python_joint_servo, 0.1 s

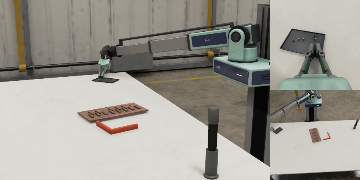R joints 59 79 268 268 51 -108 64, 648 -673 22, 42 73 -53, 86 -50 0, 6. Torso joints 600. Base. Camera 1272 1816 601, -31 -91 -26, -95 33 -1
arm.servo_j([1.032, 1.382, 0.268, 0.268, 0.891, -1.879, 1.123])
arm.gripper.move(0.006)
torso.move(0.600)
base.move(0.000, 0.000, 0.000)

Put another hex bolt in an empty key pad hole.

arm.servo_j([1.029, 1.399, 0.265, 0.265, 0.896, -1.887, 1.138])
arm.gripper.move(0.000)
